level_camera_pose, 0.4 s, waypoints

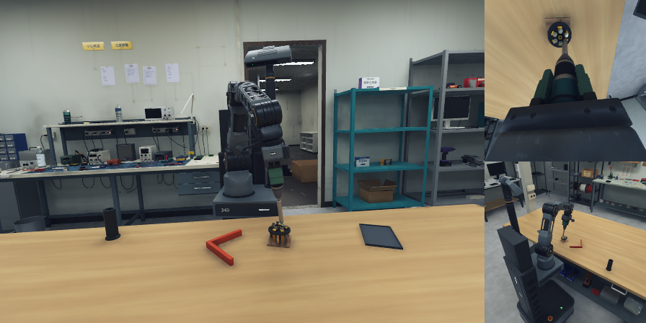R 95 157 688, 14 98 13, 8 -14 99, 35. Base. Camera 369, -1 15 99, 100 4 0
R524539422514598513508486599035 B500500500

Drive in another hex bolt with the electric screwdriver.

R524540422514598513508486599000
